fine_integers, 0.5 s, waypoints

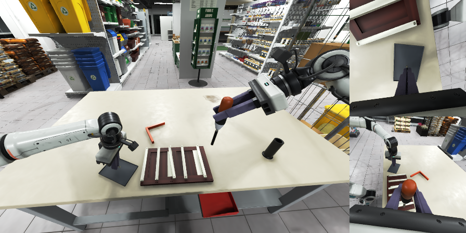R 471 -176 295, 25 73 -64, 95 -32 0, 35. L 453 242 37, 2 24 -97, -98 19 2, 2. Base. Head -4 38. Camera 156 -6 535, 79 -5 -61, -7 -100 0
47105,-17639,29481,-20084,-14426,-9409,3539,45348,24163,3699,-18835,22790,2590,181,0,0,0,-683,6621

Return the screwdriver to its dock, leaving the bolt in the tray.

47817,-29537,30424,-20893,-13664,-9749,35,45262,24502,3012,-17304,20699,4794,15,3,-10,-2,-685,6622
